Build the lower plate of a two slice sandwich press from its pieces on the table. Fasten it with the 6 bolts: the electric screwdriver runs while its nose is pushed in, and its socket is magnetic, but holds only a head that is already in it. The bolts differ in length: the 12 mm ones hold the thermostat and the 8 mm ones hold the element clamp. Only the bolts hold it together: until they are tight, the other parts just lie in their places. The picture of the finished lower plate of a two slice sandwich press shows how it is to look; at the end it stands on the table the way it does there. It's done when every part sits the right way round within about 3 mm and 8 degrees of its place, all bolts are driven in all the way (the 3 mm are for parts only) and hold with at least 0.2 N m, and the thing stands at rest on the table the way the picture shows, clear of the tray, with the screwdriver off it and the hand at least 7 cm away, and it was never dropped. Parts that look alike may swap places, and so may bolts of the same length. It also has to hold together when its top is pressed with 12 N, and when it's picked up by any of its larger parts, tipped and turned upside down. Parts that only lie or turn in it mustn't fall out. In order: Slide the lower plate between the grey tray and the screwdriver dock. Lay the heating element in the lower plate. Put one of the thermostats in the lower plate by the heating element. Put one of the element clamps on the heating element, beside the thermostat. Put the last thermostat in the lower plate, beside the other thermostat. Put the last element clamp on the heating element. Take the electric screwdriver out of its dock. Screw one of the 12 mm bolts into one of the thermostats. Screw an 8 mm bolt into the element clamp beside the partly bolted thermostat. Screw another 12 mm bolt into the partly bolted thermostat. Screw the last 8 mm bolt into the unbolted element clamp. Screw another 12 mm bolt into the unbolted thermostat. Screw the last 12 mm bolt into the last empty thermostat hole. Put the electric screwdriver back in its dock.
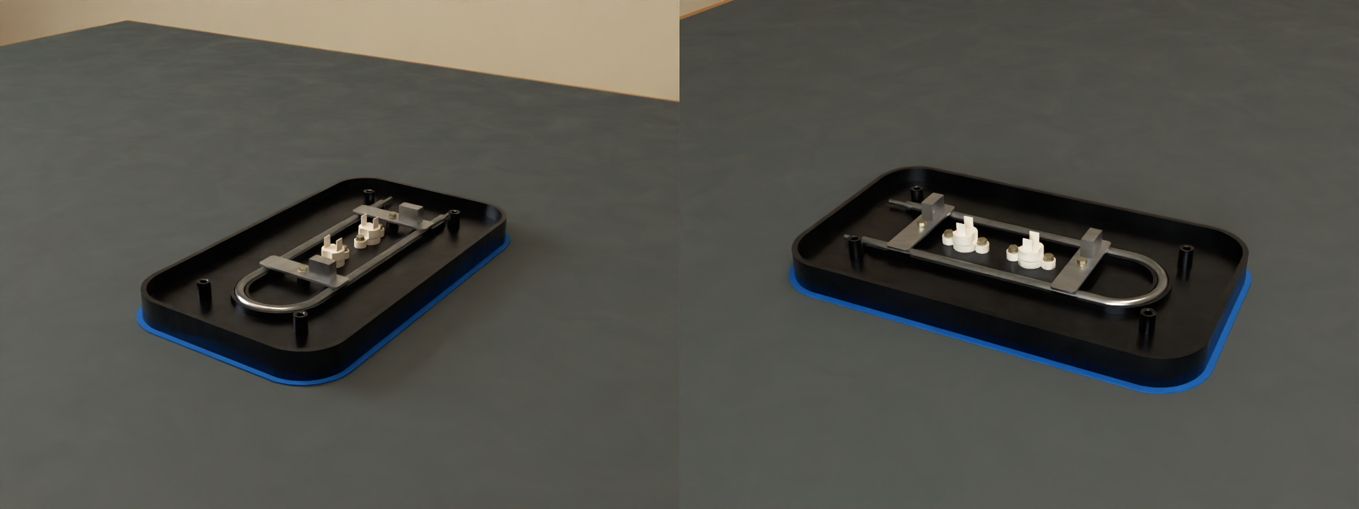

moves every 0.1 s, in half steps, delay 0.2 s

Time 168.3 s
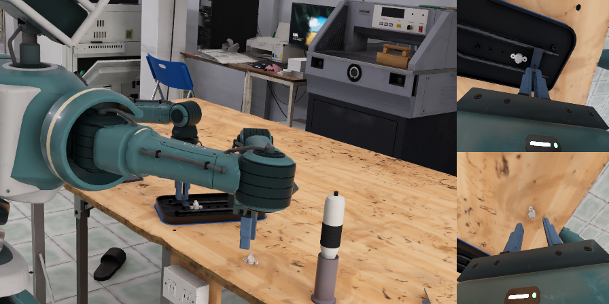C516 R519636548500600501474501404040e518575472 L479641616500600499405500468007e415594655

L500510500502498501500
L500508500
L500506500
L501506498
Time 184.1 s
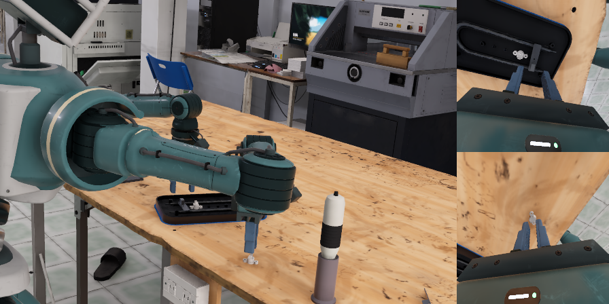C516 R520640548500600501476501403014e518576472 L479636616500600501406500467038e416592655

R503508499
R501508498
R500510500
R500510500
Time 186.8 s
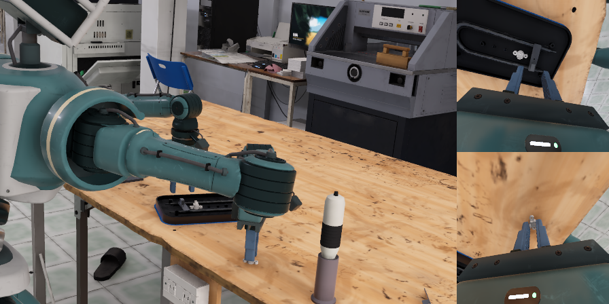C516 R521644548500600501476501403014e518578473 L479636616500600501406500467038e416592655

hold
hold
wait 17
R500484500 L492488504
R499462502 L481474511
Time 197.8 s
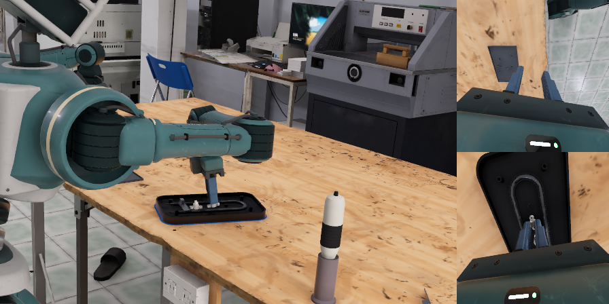C516 R499641618515599503528499404010e516579545 L414613653500600500406500467038e342576665

R506502499
R504502501
R502504504
R504504505
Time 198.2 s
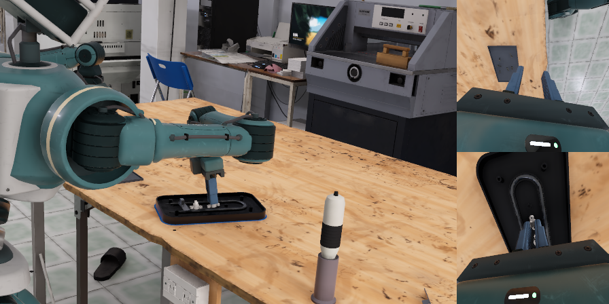C516 R499641618515599504529500404010e516579545 L414613653500600500406500467038e342576665

R505502503
R504502501
R506502499
R507502497
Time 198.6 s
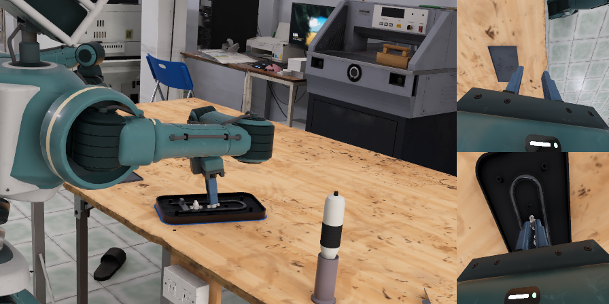C516 R499641618515599503528499404010e516579545 L414613653500600500406500467038e342576665

R506504499499502502500
R506504502498502503500
R503504502497500505500
R502504504498500506500
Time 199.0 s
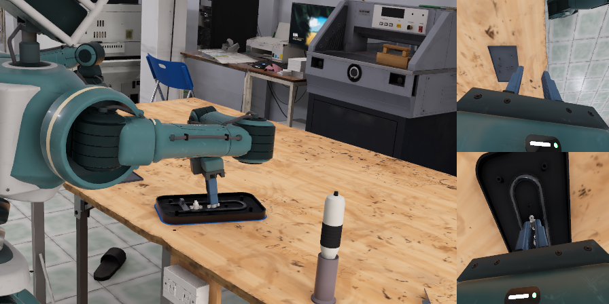C516 R499641618514599504528500404010e516579545 L414613653500600500406500467038e342576665

R502504501499500504500
R500504500499500504500
R501504498499500504500
R501504498498500506500
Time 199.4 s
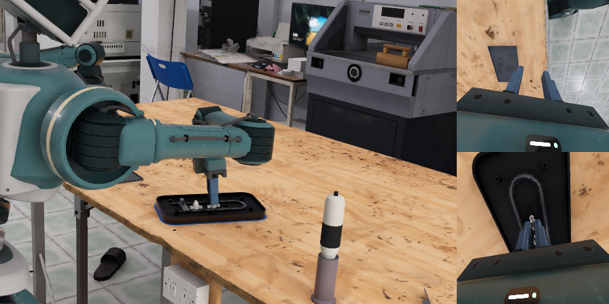C516 R499642618509600502528499404010e516580545 L414613653500600500406500467038e342576665

R503504499498500506500
R502504501497500505500
R502504501498500503500
R501504503499500504500
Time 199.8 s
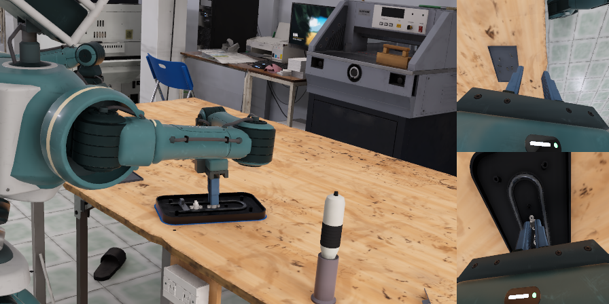C516 R500642618505600501528500404010e516581544 L414613653500600500406500467038e342576665

R500504500499500504500
R500504500499500504500
hold
R500504500499500502500
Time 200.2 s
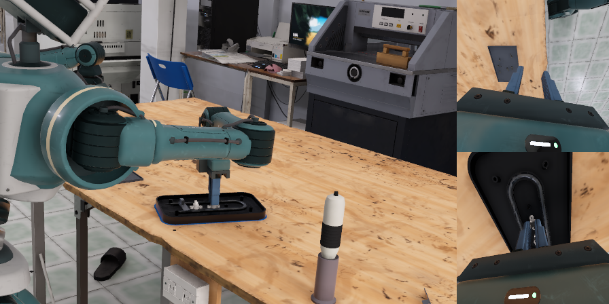C516 R500642618502600500528499404010e516581545 L414613653500600500406500467038e342576665

hold
hold
hold
hold
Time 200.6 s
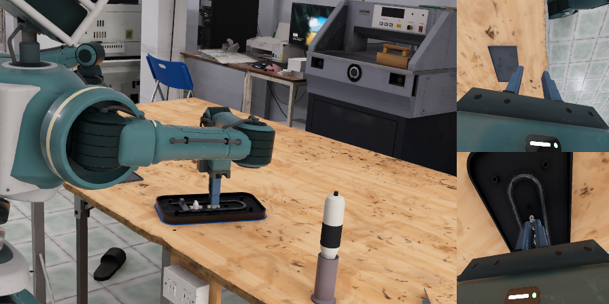C516 R500642618501600499528499404010e516581545 L414613653500600500406500467038e342576665

hold
hold
R500504500500500500515
R500504500500500500506
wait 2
R500498500500500500525
R500488500
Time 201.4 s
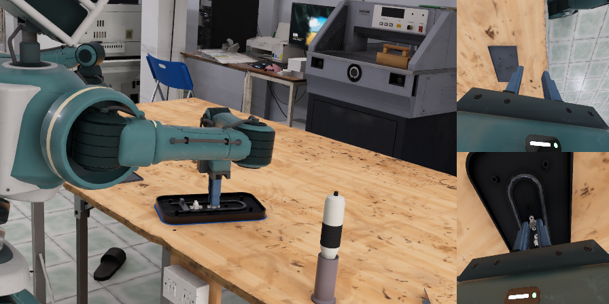C516 R500642618501600499528499404016e516582545 L414613653500600500406500467038e342576665

R499474502
R500468500
R500472500
R503476499
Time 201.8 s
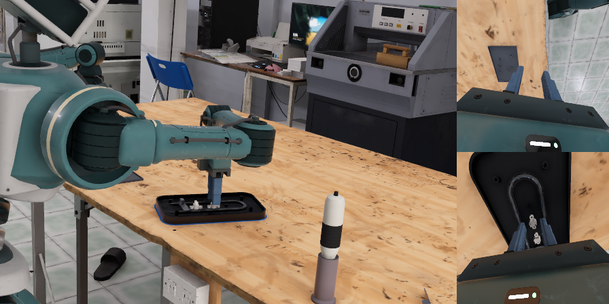C516 R500640618501600499528499404035e516580545 L414613653500600500406500467038e342576665

R500480500
R500488500
hold
hold
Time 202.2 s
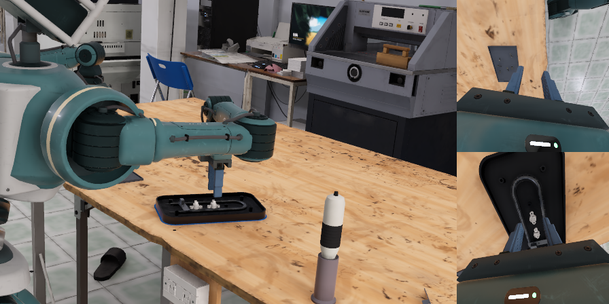C516 R500635618501600500528499404041e517578544 L414613653500600500406500467038e342576665

hold
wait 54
R500496500 L500496500
R500482500 L500482500e500482500
R500464500 L500464500e500464500
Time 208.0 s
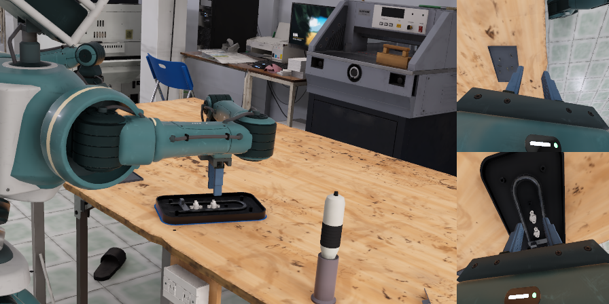C516 R500634618501600499528499404041e517577544 L414613653500600500406500467038e342576665

R500452500e500454500 L500452500e500448500
R500448500e500450500 L500448500e500444500
R500448500e500448500 L500448500e500446500
R500454500e500454500 L500454500e500454500
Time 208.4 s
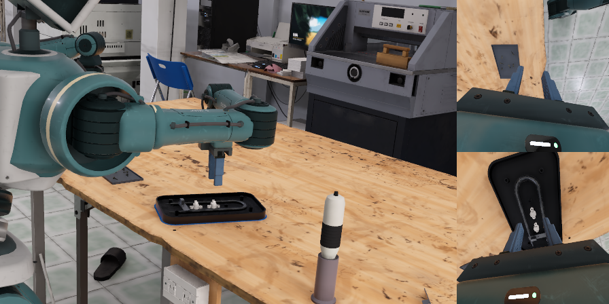C516 R500626618501600499528499404041e517571544 L414605653500600500406500467038e342570665

R500470500 L500470500
R500486500
hold
R500498500 L500498500
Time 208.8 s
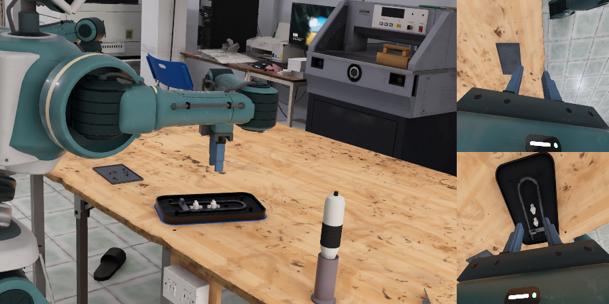C516 R500618618501600499528499404041e517562545 L414597653500600500406500467038e342560665

hold
L500498500
hold
B500499500
B500495500
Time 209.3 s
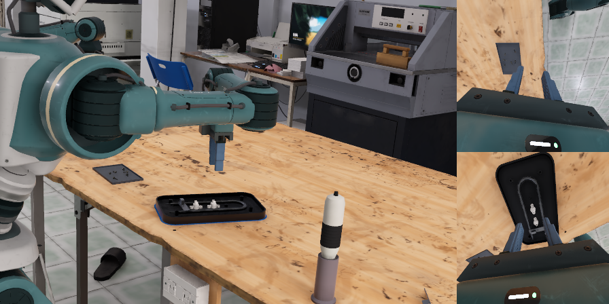C516 R500618618501600499528499404041e517562544 L414597653500600500406500467038e342561665

B500489500
R501500498 B501482500
B501476500
B501472500
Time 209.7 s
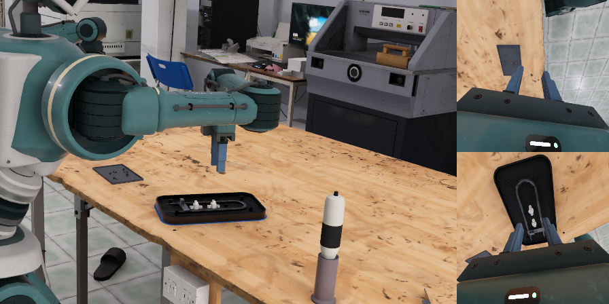C516 R502618616501600499528499404041e518562543 L416597651500600500406500467038e343561663

B500468500
B501466500
B501464499
B501463499
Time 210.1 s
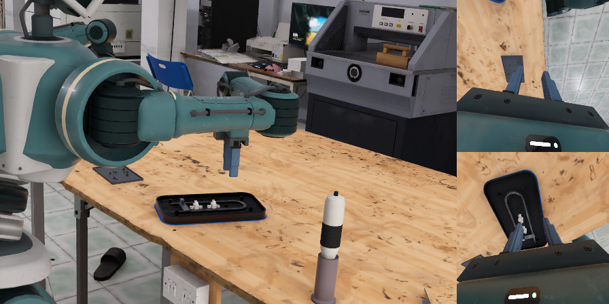C516 R510618607501600499528499404041e526562535 L424597642500600500406500467038e351561655

B501463500
B501465500
B501468500
B501471500
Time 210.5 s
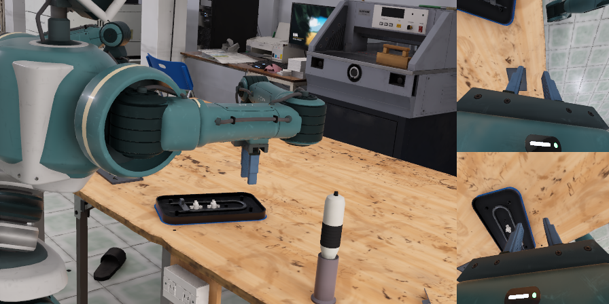C516 R521618595501600500528499404041e536562523 L435597631500600500406500467038e362561644

B500475500
B500481500
B500487500
B501492500
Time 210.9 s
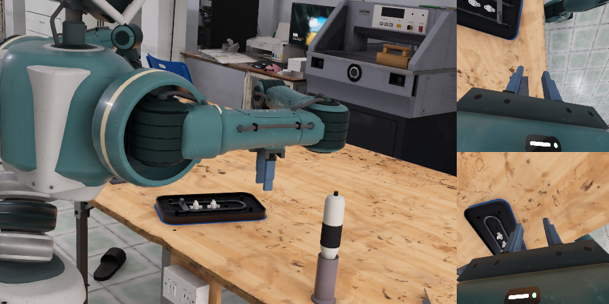C516 R529618586500600500528499404041e545562514 L443597622500600500406500467038e370561634

hold
hold
hold
hold
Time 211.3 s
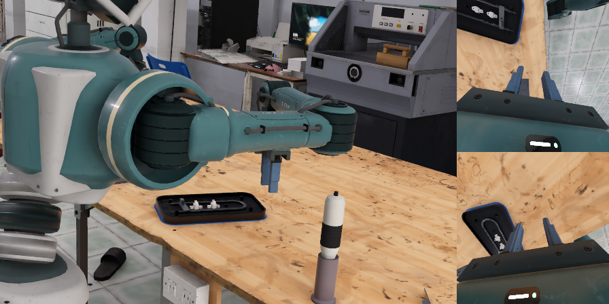C516 R531618584500600500528499404041e547562511 L445597620500600500406500467038e373561632

hold
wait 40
R504500498500500500535
R517498485500502500500
R535498468500506500500
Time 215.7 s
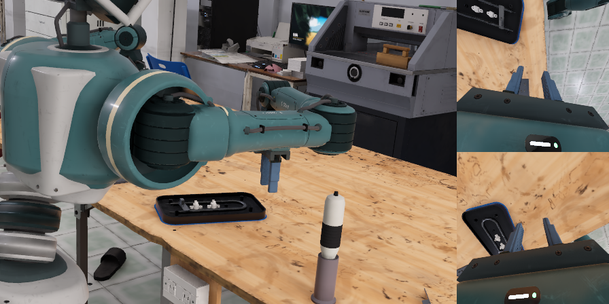C516 R531618585501600499528499404041e547562511 L445597620500600500406500467038e373561632

R557496449500508500500
R572496437500510500500
R578498432500510500500
R578498432500510500500
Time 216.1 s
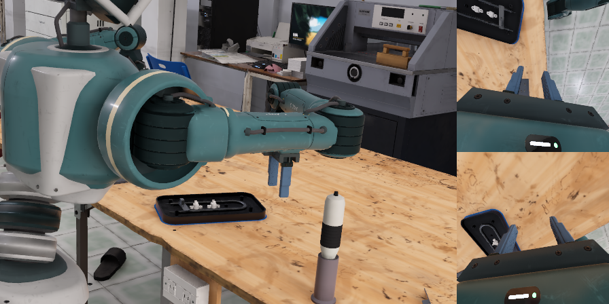C516 R537617578501600499525499403071e551562504 L444597620500600500406500467038e373561632

R576496428499510502500
R576494425499512502500
R580498426500512500500
R582502427500512500500
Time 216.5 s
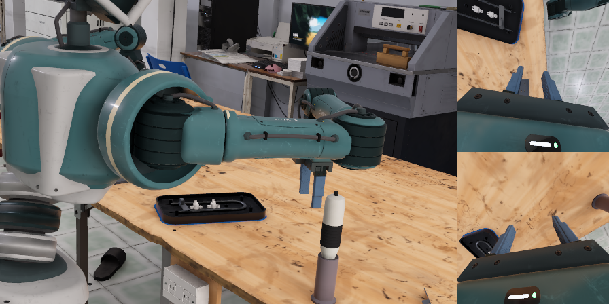C516 R554617564500600500517500402076e555562488 L445597620500600500406500467038e373561632

R582508427500512500500
R578514425500512500500
R576518425500512500500
R573522426500512500500
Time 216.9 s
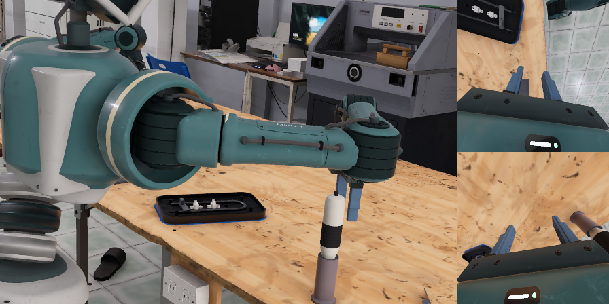C516 R571617548500600500509500400076e557562474 L445597620500600500406500467038e373561632

R573528426500514500500
R574534424500514500500
R574540424500514500500
R569544428500514500500
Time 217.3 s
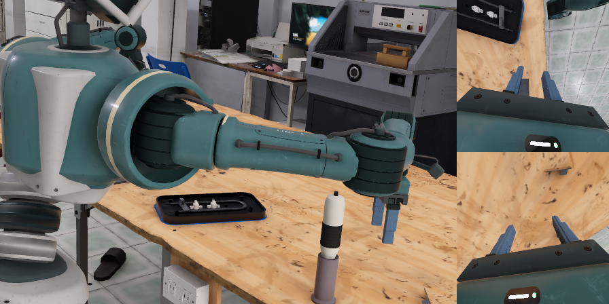C516 R586622533500600500500500400076e556564463 L444597620500600500406500467038e373561632

R553546441498512499500
R536546459498508499500e497508493
R520542477
R508530491
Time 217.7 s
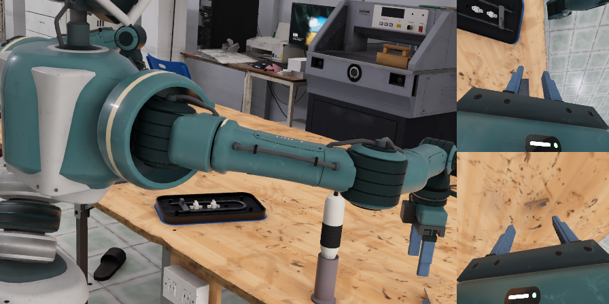C516 R600631518499600500490500401076e555567458 L445597620500600500406500467038e373561632

R501522498
R500514500
R499508502
hold
